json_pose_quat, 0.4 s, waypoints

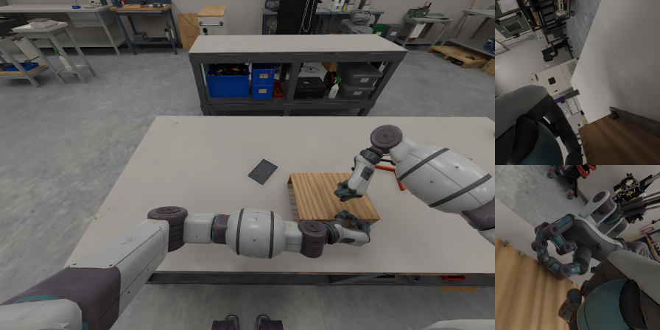R 515 -350 130, 15 38 -91, -91 41 1, 0, tips 47 78 127, 30 52 80, 7 50 80. L 432 -407 101, 79 -56 -24, 59 81 3, 0, tips 24 -50 133, 28 -66 135, 9 -55 85. Base. Head 0 50. Camera 176 0 709, 64 0 -77, 0 -100 0
{"right": {"position": [0.515, -0.350, 0.130], "rotation": [0.171, -0.532, 0.821, 0.119], "gripper": 0.000, "thumb": [0.047, 0.078, 0.127], "index": [0.030, 0.052, 0.080], "middle": [0.007, 0.050, 0.080]}, "left": {"position": [0.432, -0.407, 0.101], "rotation": [0.589, 0.252, 0.747, -0.178], "gripper": 0.000, "thumb": [0.024, -0.050, 0.133], "index": [0.028, -0.066, 0.135], "middle": [0.009, -0.055, 0.085]}, "base": [0.000, 0.000, 0.000], "head": [-0.001, 0.874]}

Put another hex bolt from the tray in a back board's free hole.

{"right": {"thumb": [0.047, 0.080, 0.126], "middle": [0.007, 0.050, 0.081]}, "left": {"position": [0.432, -0.407, 0.100], "thumb": [0.025, -0.051, 0.133], "index": [0.028, -0.064, 0.134], "middle": [0.009, -0.055, 0.084]}}
